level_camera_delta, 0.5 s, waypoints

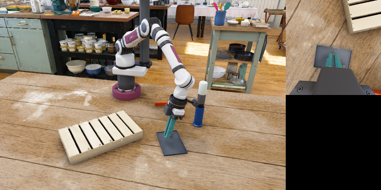R 100 569 719, -22 97 -6, -23 1 97, 6. Camera 1376, 0 47 88, 100 0 0

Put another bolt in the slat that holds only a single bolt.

R469478499512428531494
